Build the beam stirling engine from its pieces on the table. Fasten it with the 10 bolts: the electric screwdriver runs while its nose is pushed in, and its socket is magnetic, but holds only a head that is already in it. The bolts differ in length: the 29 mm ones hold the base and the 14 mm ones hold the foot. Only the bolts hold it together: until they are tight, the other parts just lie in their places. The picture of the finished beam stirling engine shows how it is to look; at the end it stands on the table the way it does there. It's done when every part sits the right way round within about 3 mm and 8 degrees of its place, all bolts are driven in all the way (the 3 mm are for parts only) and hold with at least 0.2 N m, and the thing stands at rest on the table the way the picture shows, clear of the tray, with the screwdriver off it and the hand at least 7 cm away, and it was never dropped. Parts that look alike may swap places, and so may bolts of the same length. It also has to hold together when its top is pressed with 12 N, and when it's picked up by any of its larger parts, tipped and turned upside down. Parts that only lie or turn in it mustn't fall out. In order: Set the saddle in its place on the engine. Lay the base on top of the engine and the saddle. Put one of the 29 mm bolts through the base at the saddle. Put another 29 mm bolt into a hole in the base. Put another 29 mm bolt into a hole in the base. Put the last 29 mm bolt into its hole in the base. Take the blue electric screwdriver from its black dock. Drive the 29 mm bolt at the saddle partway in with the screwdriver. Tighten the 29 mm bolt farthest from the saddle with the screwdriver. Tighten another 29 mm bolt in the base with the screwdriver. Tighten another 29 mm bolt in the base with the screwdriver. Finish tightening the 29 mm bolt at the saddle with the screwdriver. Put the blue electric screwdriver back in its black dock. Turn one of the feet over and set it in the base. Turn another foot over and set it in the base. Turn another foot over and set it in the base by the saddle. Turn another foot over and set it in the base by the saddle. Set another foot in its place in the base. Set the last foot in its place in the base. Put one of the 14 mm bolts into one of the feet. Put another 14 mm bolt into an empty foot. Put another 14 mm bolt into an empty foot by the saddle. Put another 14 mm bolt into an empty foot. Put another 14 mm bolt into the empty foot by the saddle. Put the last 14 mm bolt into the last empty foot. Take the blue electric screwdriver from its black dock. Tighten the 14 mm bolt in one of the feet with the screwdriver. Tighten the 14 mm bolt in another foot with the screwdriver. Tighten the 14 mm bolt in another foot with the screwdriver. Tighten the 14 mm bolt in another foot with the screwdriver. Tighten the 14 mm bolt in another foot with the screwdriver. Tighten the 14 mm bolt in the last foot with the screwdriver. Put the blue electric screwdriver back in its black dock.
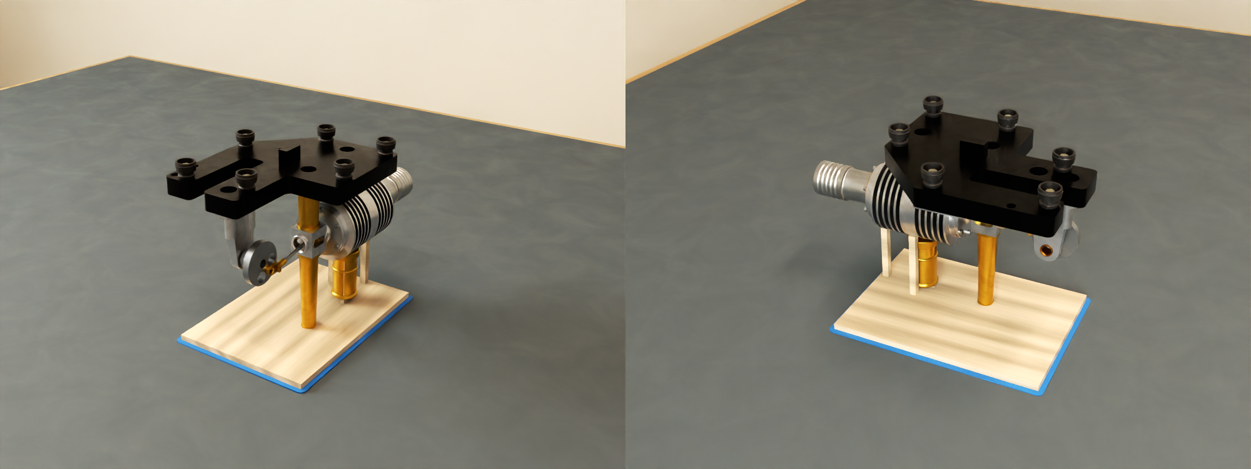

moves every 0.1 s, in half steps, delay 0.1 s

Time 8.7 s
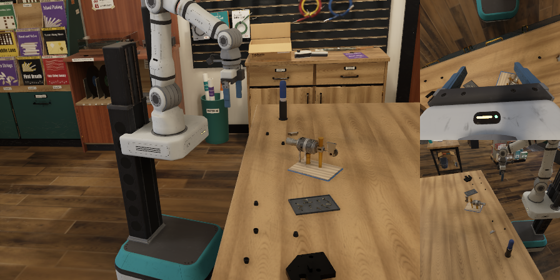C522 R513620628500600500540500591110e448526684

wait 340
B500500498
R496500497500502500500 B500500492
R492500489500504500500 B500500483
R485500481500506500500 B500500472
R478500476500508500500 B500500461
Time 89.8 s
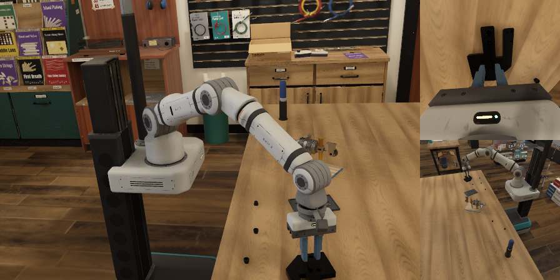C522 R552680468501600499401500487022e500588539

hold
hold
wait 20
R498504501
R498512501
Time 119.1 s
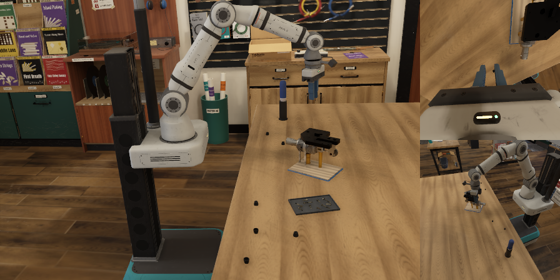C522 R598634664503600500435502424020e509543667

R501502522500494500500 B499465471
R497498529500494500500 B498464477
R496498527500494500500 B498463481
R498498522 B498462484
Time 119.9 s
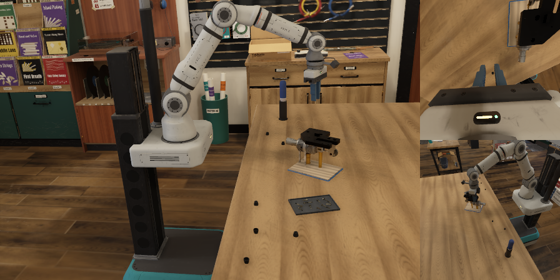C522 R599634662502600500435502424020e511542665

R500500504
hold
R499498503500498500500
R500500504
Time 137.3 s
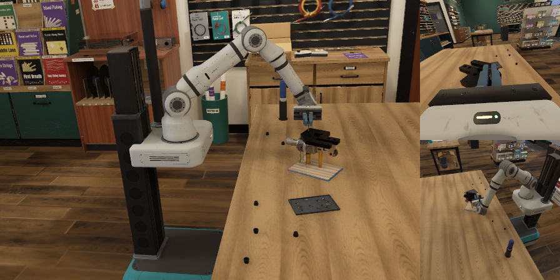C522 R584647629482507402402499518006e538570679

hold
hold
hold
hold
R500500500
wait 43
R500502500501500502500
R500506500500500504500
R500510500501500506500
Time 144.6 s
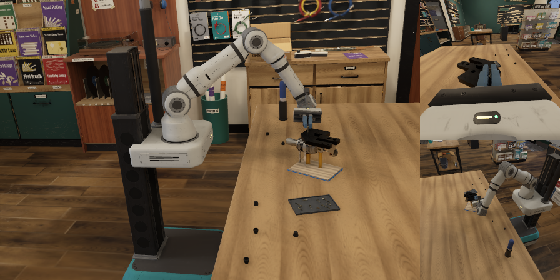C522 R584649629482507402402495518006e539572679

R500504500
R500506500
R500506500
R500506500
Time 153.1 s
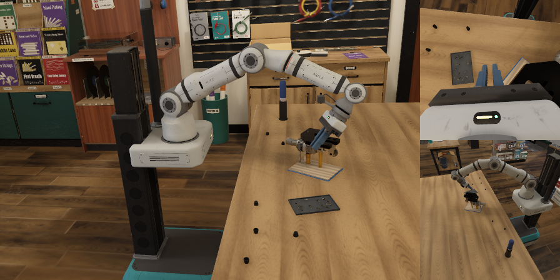C522 R579656586443582501500499600011e534580626

R505546445490560464500
R507550449486558465500
R506556447481558465500
R508562451479558468500
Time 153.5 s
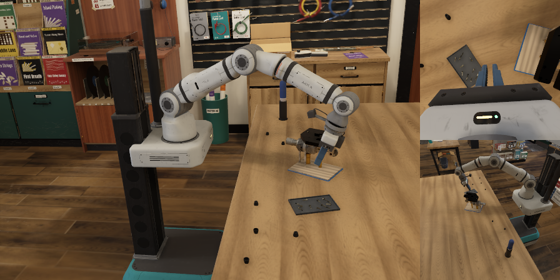C522 R580666575470594514542500591011e527578617

R506564456478556471500
R505558463478550476500
R504546469481542481500
R504538478486526487500
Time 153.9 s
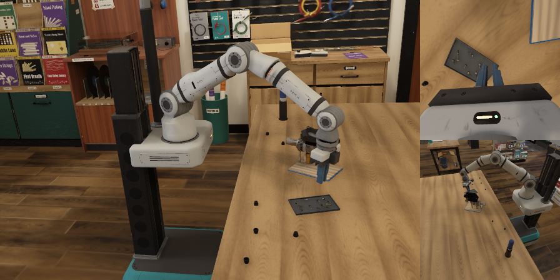C522 R582679566494600507574500567011e522575613

R502534487492514493500
R501526493
R499518498
hold
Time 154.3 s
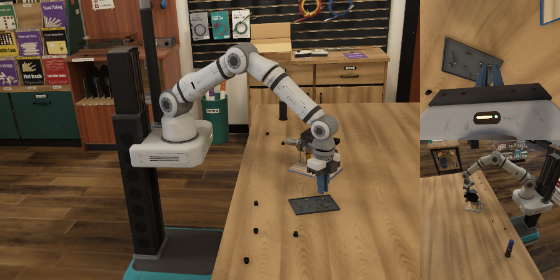C522 R583686563501600500582499557011e522576612

R498504501
hold
R500500500
hold
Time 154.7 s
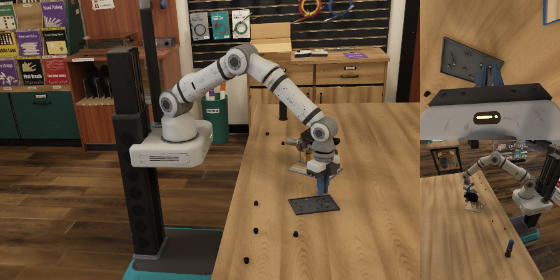C522 R582687563501600500582499557011e522577611

hold
hold
hold
hold
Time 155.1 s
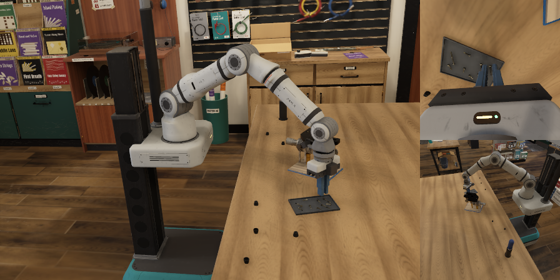C522 R583687563501600500582499557011e523577611

hold
hold
hold
hold
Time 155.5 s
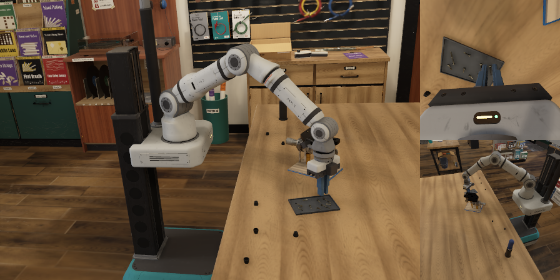C522 R583687563501600500582499557011e523577611

hold
hold
hold
hold
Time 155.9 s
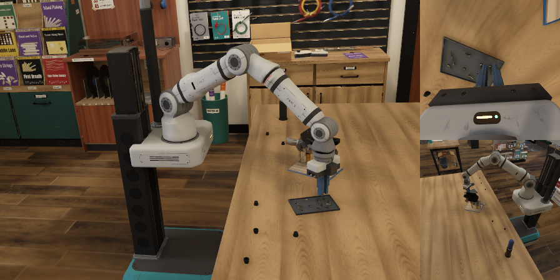C522 R583687563501600500582499557011e523577611

hold
hold
hold
hold
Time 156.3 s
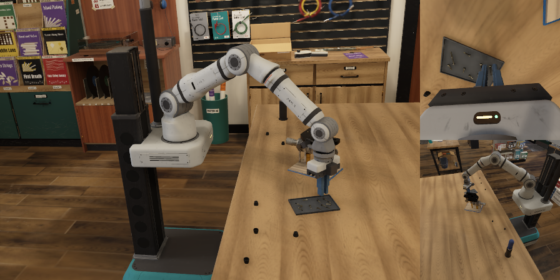C522 R583687563501600500582499557011e523577611

hold
hold
hold
hold
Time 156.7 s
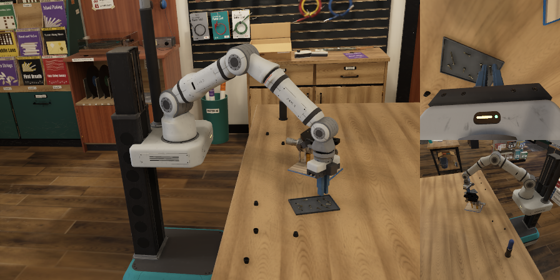C522 R583687563501600500582499557011e523577611

hold
hold
hold
hold
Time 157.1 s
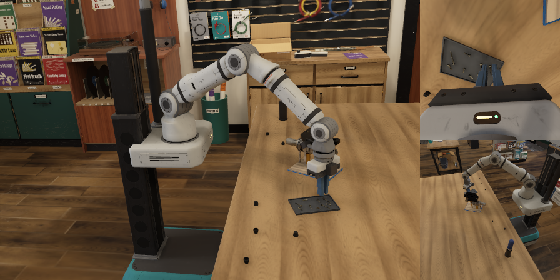C522 R583687563501600500582499557011e523577611

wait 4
R500504500
R502512499
R501516497
R501514497
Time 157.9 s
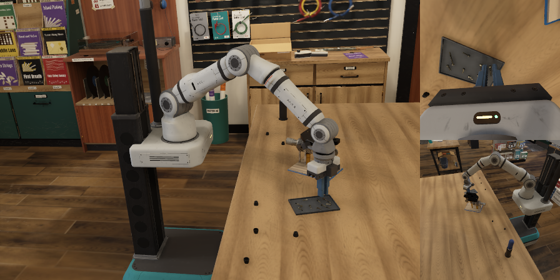C522 R583689562501600500582499557011e523577611

R499508498
hold
R500500500
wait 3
R500500500
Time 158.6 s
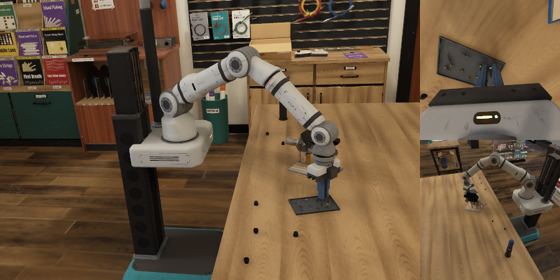C522 R583690562501600500582499557011e523579611

R500504500
hold
R500504500
R500504500
hold
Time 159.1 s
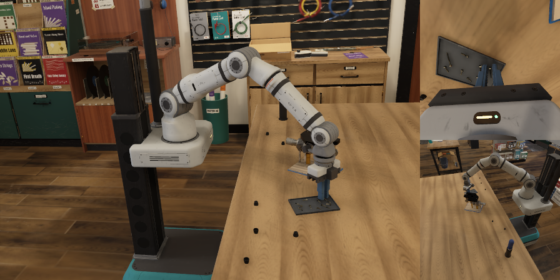C522 R583691562501600500582499557011e524579611

R500504500
R498504501
R498504501
R500504500
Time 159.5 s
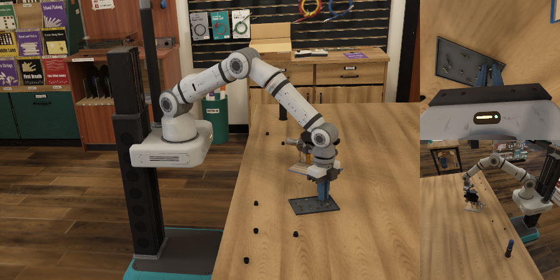C522 R583692562501600500582499557011e524580610

hold
R501504502
hold
R500506500
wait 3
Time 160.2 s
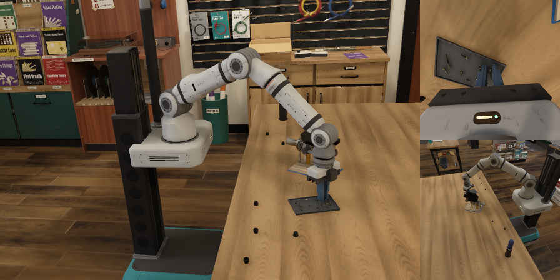C522 R583692562500600500582500557011e524580610

hold
hold
R501506502500500500489
hold
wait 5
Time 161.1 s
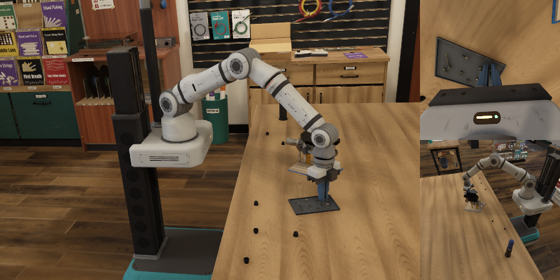C522 R583692562500600500582500557006e524580610

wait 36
R500500500
R500490500
R499472503500494500500
R502450508500484500500
R505432518501470502500
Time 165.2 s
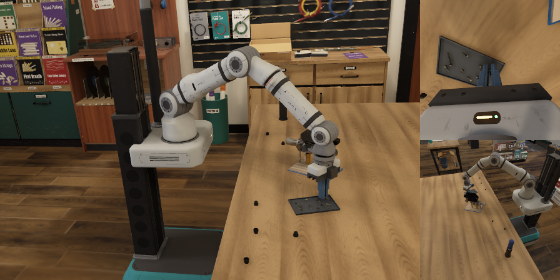C522 R583689563501600500581500559006e523579611

R510414531502452504500
R510404544506438508500
R509402554508432511500
R510408561509430518500
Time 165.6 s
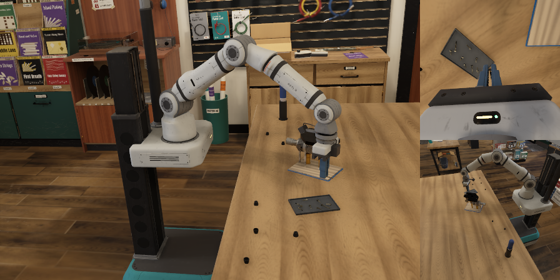C522 R584671569497600502555500584006e521570617

R509416568508432523500
R508424570506436528500
R505432570504438534500
R506438567502442538500
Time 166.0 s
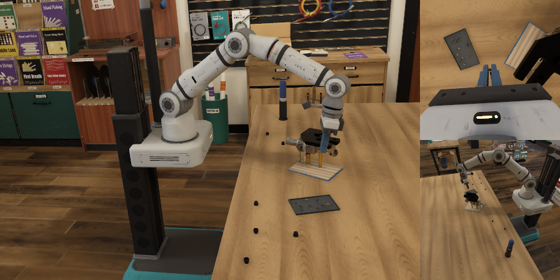C522 R586654583479598501510501600006e523565625

R505446565498444539500
R507454564493448542500
R506458562487450543500
R510462561482452543500
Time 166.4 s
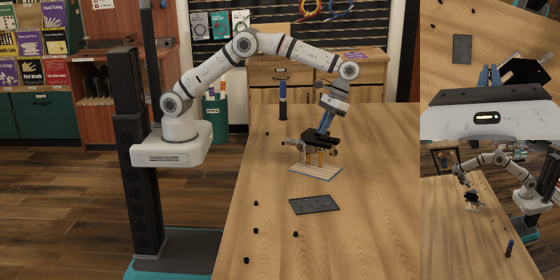C522 R587643596455588486470500596006e530567636

R509466559480454543500
R509474556477456542500
R512482552472458542500
R513490545469458539500
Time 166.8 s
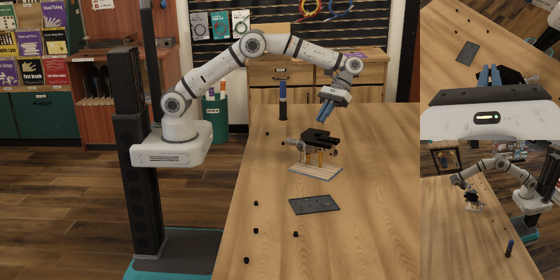C522 R589636608441568456441500581006e536570649

R512502539465460537500
R512512535461462534500
R511524530461464532500
R513528525461468530500
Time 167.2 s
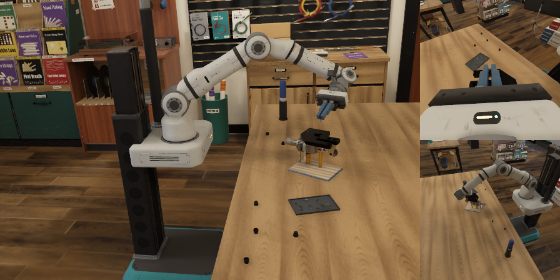C522 R592637616444537426421501561006e541575662

R510524519465472523500
R508520516472478515500
R504524512482486509500
R501526506491494505500
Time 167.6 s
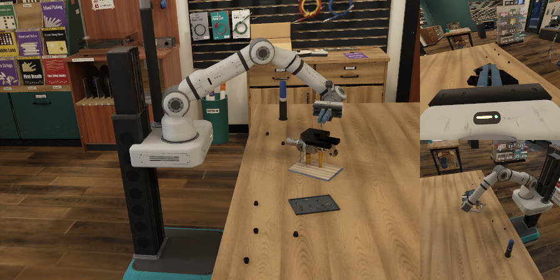C522 R594642620455510411411500545006e545582669

R500524504
R499516503
hold
R500502500
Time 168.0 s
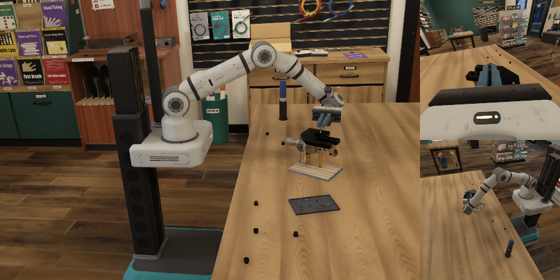C522 R594646621456508410410500544006e547585671

hold
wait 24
R500502500
R499504498
R499508498
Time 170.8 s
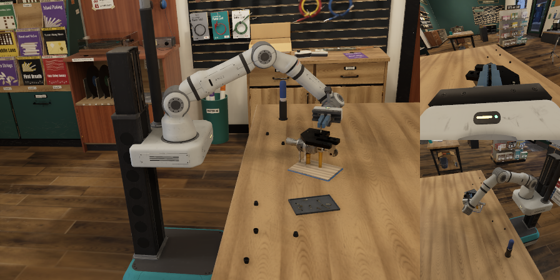C522 R594646621456508411410500544006e547585671

R499508498
R500508500
R502506499
R500506500
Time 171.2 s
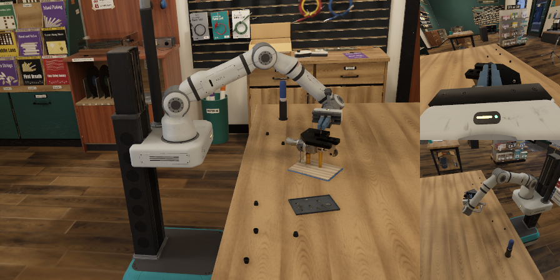C522 R594648620456508411410500544006e547587670

hold
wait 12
R500500500
R500502500
R500506500
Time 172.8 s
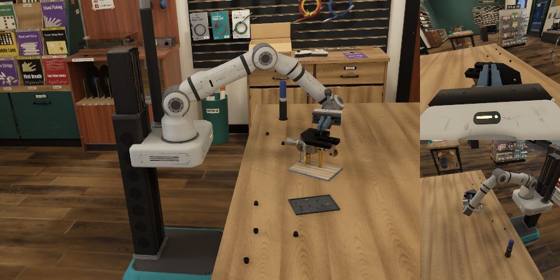C522 R594649620456508411410500544006e548587670

R500506500
R500506500
R499506498
R499506498
